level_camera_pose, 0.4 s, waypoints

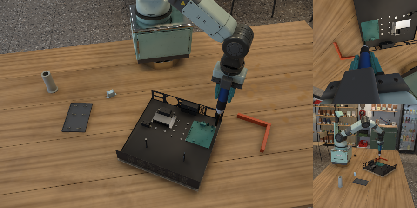R 212 683 608, 0 100 0, -92 -1 40, 33. Camera 892, -2 76 64, 100 2 0
R553671402500600500408499540033

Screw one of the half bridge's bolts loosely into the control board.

R553671402500600500408499540001
